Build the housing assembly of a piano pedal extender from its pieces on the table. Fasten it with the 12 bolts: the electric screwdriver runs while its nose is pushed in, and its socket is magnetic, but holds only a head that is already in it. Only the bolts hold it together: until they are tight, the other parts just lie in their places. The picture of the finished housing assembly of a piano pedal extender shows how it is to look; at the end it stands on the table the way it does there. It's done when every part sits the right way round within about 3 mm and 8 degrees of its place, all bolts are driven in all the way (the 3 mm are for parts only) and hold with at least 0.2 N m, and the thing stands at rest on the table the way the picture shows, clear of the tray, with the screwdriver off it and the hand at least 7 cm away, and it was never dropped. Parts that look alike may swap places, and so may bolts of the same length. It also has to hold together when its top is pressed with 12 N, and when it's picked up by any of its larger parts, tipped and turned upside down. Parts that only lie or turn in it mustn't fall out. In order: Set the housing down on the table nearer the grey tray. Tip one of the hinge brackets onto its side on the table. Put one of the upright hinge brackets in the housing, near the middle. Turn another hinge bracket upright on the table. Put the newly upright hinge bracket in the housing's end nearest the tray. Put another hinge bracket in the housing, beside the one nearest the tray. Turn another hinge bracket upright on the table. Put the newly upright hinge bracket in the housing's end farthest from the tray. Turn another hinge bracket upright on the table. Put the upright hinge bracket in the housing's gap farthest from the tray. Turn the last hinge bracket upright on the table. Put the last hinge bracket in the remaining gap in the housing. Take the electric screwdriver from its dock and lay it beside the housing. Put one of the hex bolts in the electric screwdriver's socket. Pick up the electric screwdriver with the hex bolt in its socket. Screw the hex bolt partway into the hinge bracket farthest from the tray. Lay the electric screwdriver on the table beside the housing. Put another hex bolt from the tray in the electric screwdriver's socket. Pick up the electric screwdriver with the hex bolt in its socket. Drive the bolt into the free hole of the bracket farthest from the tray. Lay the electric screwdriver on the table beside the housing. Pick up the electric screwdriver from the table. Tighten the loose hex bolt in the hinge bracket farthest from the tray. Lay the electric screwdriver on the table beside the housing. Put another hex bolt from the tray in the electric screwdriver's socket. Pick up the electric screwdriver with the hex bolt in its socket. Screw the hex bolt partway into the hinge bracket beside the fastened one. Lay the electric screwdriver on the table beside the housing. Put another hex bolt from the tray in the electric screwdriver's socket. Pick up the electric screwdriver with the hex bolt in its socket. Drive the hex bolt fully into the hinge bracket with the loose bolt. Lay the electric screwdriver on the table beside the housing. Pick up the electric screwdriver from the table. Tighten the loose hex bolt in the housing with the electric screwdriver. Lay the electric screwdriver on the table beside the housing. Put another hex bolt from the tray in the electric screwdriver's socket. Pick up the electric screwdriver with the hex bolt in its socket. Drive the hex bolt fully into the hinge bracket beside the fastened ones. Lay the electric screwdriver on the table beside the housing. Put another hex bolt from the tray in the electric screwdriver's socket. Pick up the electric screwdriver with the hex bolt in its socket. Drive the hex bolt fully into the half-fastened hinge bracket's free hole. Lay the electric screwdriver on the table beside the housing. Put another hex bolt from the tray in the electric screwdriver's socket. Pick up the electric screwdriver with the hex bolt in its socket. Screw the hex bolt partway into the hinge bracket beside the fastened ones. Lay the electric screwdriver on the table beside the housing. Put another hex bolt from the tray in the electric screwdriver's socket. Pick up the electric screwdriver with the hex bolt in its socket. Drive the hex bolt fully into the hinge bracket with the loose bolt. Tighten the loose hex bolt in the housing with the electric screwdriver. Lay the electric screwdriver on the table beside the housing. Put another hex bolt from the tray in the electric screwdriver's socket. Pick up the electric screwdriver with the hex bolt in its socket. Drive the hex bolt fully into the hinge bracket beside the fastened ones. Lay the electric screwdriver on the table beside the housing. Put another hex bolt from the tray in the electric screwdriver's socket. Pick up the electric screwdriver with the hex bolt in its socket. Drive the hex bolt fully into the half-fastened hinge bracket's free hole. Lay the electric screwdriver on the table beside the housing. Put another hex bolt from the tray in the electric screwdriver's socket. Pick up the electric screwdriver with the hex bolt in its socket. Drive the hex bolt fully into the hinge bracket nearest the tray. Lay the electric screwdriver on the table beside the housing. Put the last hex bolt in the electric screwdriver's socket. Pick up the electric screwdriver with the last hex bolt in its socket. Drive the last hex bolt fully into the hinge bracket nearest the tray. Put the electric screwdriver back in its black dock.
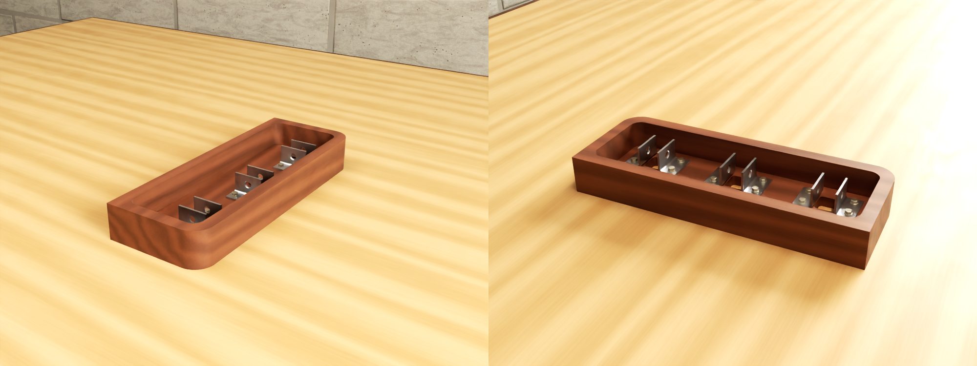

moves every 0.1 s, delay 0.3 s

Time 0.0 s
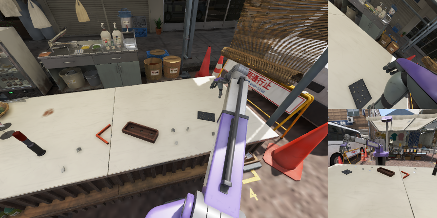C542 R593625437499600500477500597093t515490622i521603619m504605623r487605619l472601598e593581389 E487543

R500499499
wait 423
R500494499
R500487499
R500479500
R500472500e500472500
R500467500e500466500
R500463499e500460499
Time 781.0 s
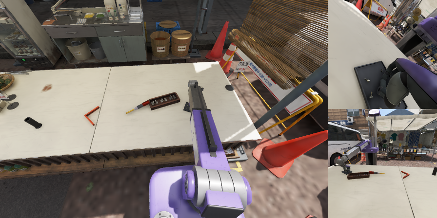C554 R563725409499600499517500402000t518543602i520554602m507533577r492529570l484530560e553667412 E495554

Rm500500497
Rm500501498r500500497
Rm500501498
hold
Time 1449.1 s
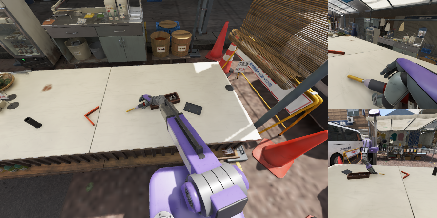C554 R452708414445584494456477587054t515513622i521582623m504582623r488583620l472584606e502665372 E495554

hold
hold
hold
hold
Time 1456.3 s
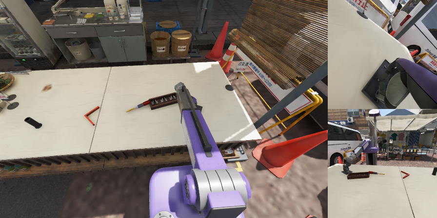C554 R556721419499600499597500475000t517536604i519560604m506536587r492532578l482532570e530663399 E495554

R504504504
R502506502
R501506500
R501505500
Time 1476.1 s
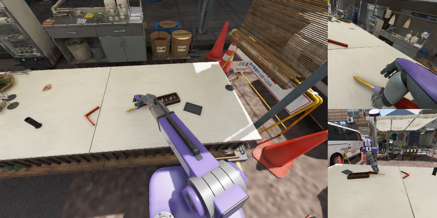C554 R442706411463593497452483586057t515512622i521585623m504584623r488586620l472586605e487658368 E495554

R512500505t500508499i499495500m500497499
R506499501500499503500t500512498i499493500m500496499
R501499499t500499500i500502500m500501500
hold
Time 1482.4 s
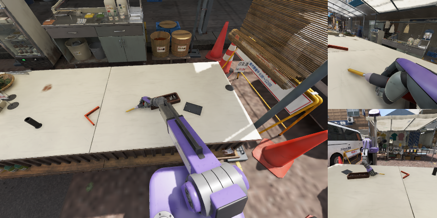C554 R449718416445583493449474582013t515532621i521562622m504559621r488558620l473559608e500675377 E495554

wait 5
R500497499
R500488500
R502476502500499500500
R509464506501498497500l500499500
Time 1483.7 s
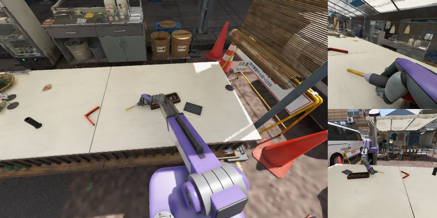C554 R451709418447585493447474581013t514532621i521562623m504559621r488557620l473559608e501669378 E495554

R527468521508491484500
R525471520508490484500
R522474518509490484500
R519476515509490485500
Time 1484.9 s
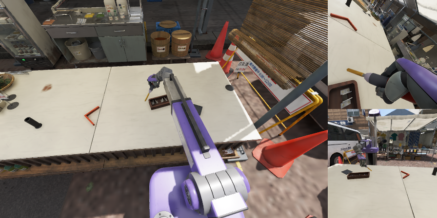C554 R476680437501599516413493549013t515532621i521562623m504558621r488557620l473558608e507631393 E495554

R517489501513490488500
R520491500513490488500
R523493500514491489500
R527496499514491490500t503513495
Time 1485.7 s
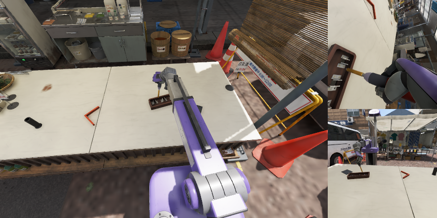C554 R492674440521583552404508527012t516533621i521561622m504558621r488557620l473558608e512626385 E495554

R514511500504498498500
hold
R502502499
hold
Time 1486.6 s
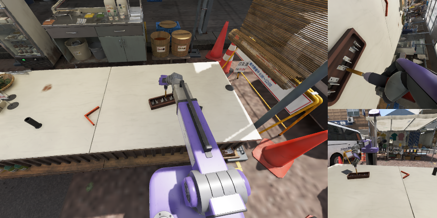C554 R502678441523573564403513520012t516533621i521561622m504558621r488557620l473558608e521633381 E495554

hold
Rt500512496
hold
hold
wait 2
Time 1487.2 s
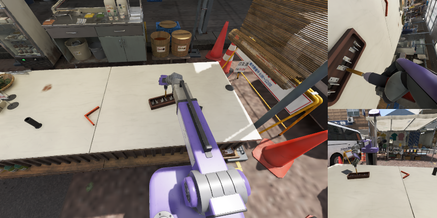C554 R502678441523573564403513520012t516533621i521561622m504558621r488557620l473558608e521632381 E495554

hold
hold
hold
hold
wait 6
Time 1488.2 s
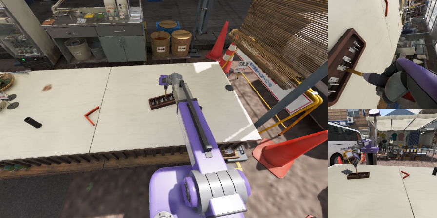C554 R502678441523573564403513520012t515533621i521561622m504558621r488557620l473558608e521632381 E495554

hold
hold
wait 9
Ri500493498
hold
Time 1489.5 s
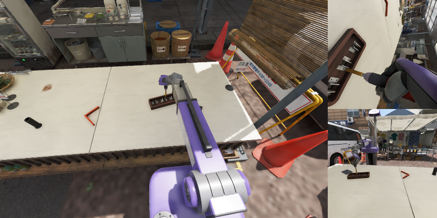C554 R502678441523573564403513520012t515533621i521561622m504558621r488557620l473558608e521632381 E495554

hold
hold
hold
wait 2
R501499499501500500500t501511496i499492498
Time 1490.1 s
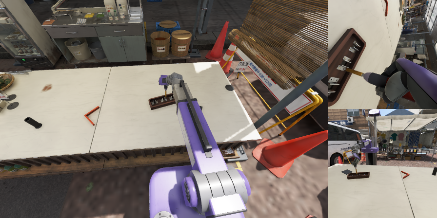C554 R502678441523573564403513520012t515533621i522561622m504558621r488557620l473558608e521632381 E495554

R501502499503500500500
R501506499504500500500
R501509499
R501510499502500500500
R501508499
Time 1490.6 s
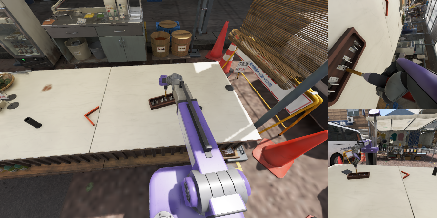C554 R502679441523572566403513521012t515533621i521561622m504558621r488557620l473558608e521633381 E495554

R501506499
R501503499
R501501498
hold
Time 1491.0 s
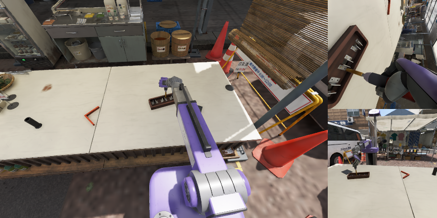C554 R502683442524570567403512521012t515533621i521561622m504558621r488557620l473558608e521638379 E495554

hold
hold
hold
hold
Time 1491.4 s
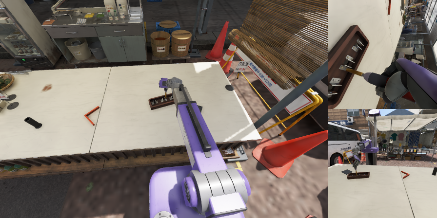C554 R502684441524570567403512521012t515533621i521561622m504558621r488557620l473558608e521639379 E495554

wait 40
R500499500
hold
R499500500
hold
hold
hold
R501499499
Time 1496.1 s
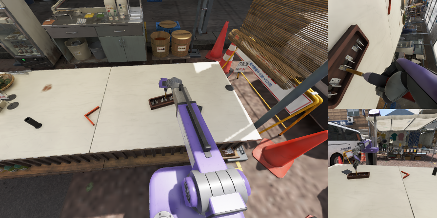C554 R502685442524570567403512521012t515533621i521561622m504558621r488557620l473558608e521639380 E495554

hold
hold
R501499499
hold
hold
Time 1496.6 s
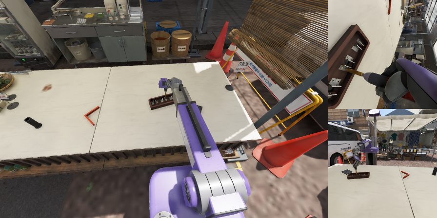C554 R502685442524570567403512521012t515533621i521561622m504558621r488557620l473558608e521639380 E495554

hold
hold
hold
hold
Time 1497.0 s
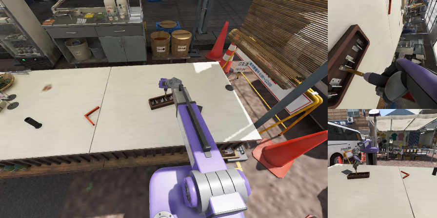C554 R502685442524570567403512521012t515533621i521561622m504558621r488557620l473558608e521640380 E495554

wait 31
R501499498
hold
R501499499
hold
R500499499
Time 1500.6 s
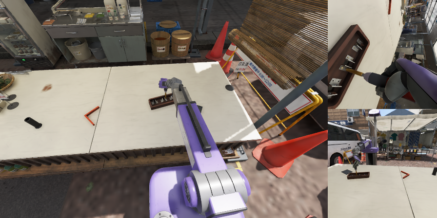C554 R502685442524570567403512521012t515533621i521561622m504558621r488557620l473558608e521640380 E495554

hold
R501499499
R501499499
hold
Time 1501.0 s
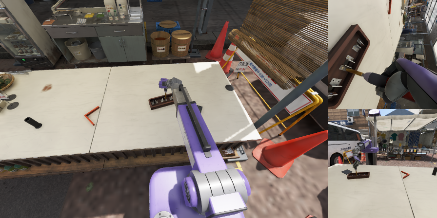C554 R502685442524570567403512521012t515533621i521561622m504558621r488557620l473558608e521640380 E495554

R500499499
R501499499
R501500499
hold
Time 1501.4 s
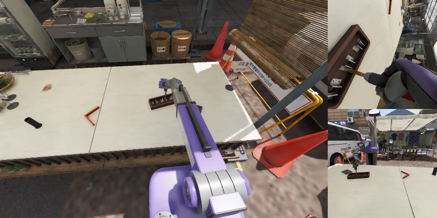C554 R502686442524570567403512521012t515533621i521561622m504558621r488557620l473558608e521640380 E495554

hold
hold
hold
hold
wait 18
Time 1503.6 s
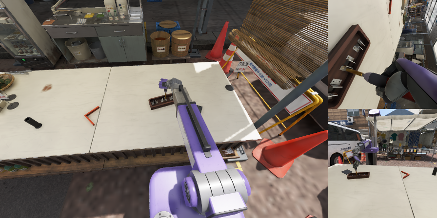C554 R502686442524570567403512521012t515533621i521561622m504558621r488557620l473558608e521641380 E495554

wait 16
Rt502512496
R501500499t503521491i499486496m500497499
Rt504527487i499483494m500495498
R501501499t504527487i499483494
R501502499t505528487i500481494m500495499r500498500l500498500
hold
R500502500t505527487
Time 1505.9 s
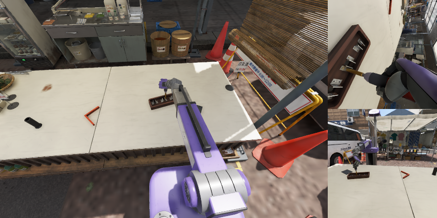C554 R502686442524570567403512521008t514535620i520560622m504555620r488557620l473558608e521641380 E495554

hold
R501502499
R501502499
hold
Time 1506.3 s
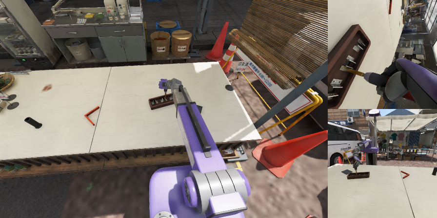C554 R502687442523570568403512521006t514535620i522560622m504551620r488555620l473556607e521641380 E495554

hold
R501502499
hold
R501503499
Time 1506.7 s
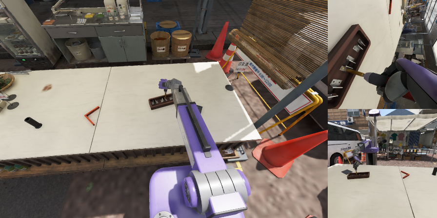C554 R501687442523570568403512521006t514535620i522560622m504551620r488555620l473556607e520641380 E495554

hold
hold
hold
R502503499
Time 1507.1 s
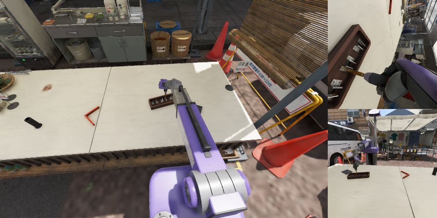C554 R501687442523570568403512521006t514535620i522560622m504551620r488555620l473556607e520641380 E495554

hold
hold
R501503500
hold
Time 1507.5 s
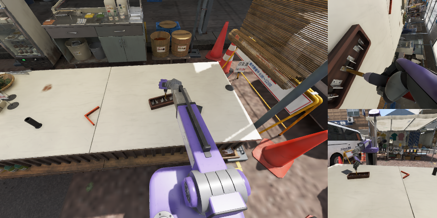C554 R502687442523570568403512521006t514535620i522560622m504551620r488555620l473556607e521642380 E495554

hold
R501503499
hold
hold
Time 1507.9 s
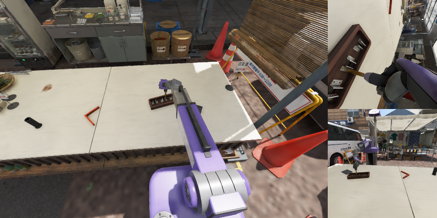C554 R501688442523570568403512521006t514535620i522560622m504551620r488555620l473556607e521642380 E495554

R501503499
hold
hold
R501504500
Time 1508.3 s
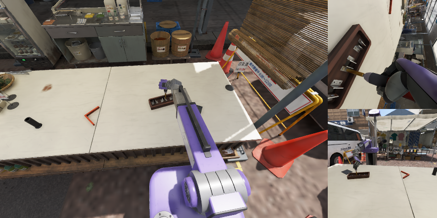C554 R501688442523570568403512521006t514535620i522560622m504551620r488555620l473556607e521642380 E495554

hold
hold
hold
hold
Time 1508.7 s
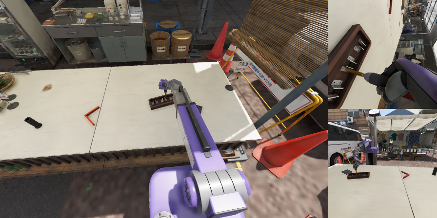C554 R501688442523570568403512521006t513535620i522560622m504551620r488555620l473556607e520642380 E495554

hold
hold
R502502499
hold
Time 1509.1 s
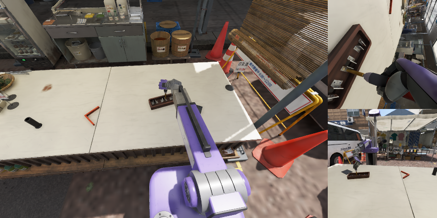C554 R501688442523570568403512521006t513535620i522560622m504551620r488555620l473556607e520642380 E495554

hold
hold
hold
hold
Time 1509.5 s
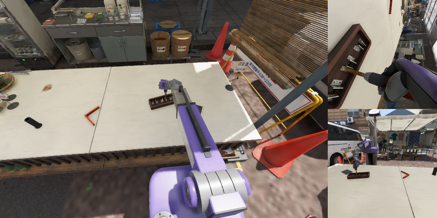C554 R502688442523570568403512521004t510537619i522560622m504551620r488555620l473556607e521642380 E495554

hold
hold
hold
hold
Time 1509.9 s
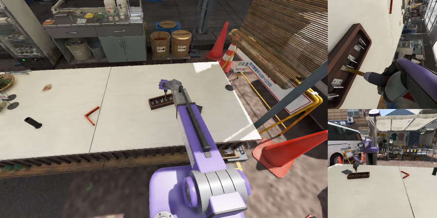C554 R502688442523569568403512521003t512537619i522560622m504551620r488555620l473556607e521643380 E495554

hold
hold
Rt506523490i498483495m500501500
R500501499t505519492i498486495m500502500
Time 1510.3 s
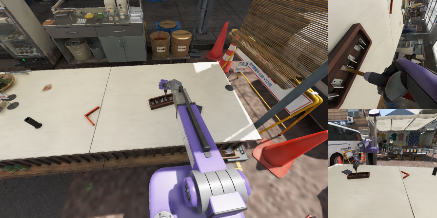C554 R502688442524569568403512521003t512537619i522560622m504551620r488555620l473556607e521643380 E495554

R500499500t505516494i498487496m500503501
R499497500t505515495i499488497
R500497501498500501500t504513495i499489497m500502501
R502498505495500503500t504513496i499490497
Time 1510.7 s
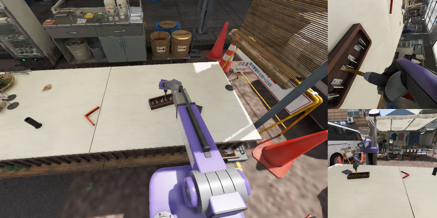C554 R502688442524569568403512521004t512537619i521560622m504552620r488555620l473556607e521642380 E495554

R505500510491500505500t504512496m500502500
R508501515487500507500i500491497
R511501517485500508500t504512496
R512503519484500509500m500500501
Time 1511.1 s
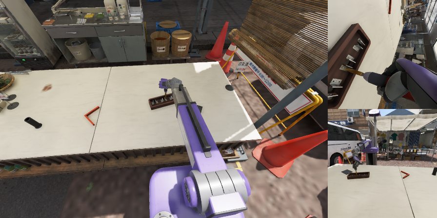C554 R502687444522572566403512521006t513536620i521559622m504555621r488555620l473556607e521641382 E495554

R511504519483500509500t503511497
R510505518484500509500i499492498
R510505516485500508500
R508503511489500506500
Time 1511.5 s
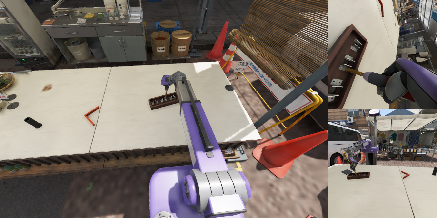C554 R505689450515585551402506519007t514536620i522559622m504556621r488555620l473556607e527639395 E495554

R505501506493500504500
R502497502
R501494500
R500490499499501500500
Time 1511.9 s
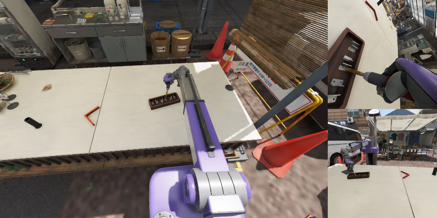C554 R508691455506593536402500518007t514535620i521559622m504556622r488555620l473556607e533640409 E495554

R500487499
R499484499
R498483498
R494483496
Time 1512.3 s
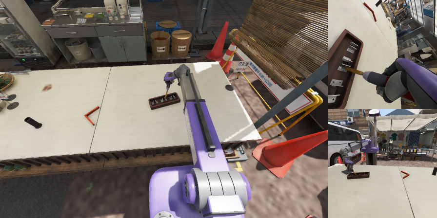C554 R508689455506594534402499518007t515536620i521559622m504556622r488555620l473556607e534638411 E495554

R491485495
R492491496
hold
hold
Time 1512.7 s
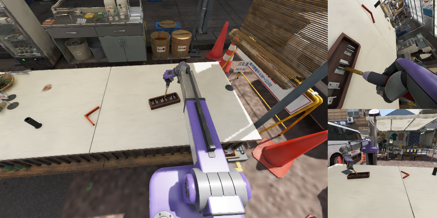C554 R506684454506594534402499519007t515536620i521559622m504556622r488555620l473556607e533634410 E495554

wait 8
R501497499
hold
hold
hold
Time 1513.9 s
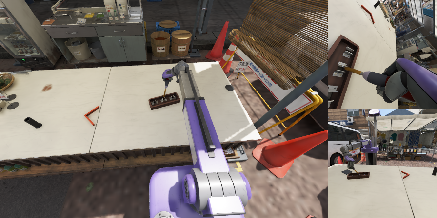C554 R505683454506594534402499519007t515536620i521559622m504556622r488555620l473556607e531632410 E495554

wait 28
R501496493504500498500
R501493485510500495500
R500491478515500493500
R498491475518500492500
R497494475518500491500
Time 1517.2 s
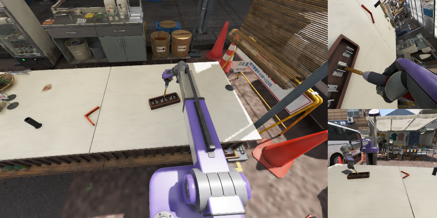C554 R505682453507593536402500519007t515536620i521559622m504556622r488555620l473556607e531632409 E495554

R497496474518500491500
R498500477516500492500
R499503480513500494500
R500503487508500496500
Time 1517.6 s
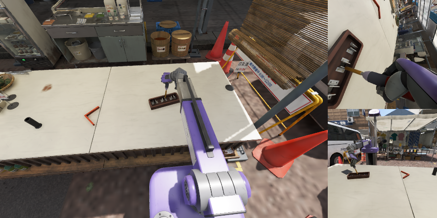C554 R504680445517581556402507520007t515536620i521559622m504556622r488555620l473556607e527632391 E495554

R500501493
hold
hold
hold
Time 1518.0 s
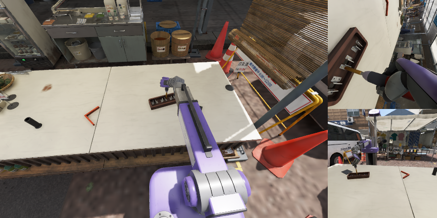C554 R504680439522570568403511521007t515536620i521559622m504556622r488555620l473556607e523636377 E495554

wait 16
Rt500510497
hold
hold
hold
hold
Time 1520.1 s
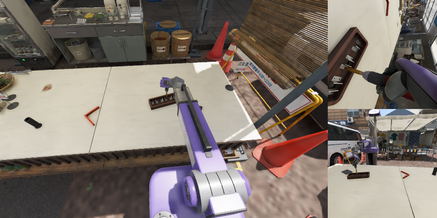C554 R504681439522570568403511521007t515536620i521559622m504556622r488555620l473556607e523636377 E495554

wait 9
Rt502510496
R500498497501500500500
R499500496502500500500
R499503496502500500500
R500507498
R501507499
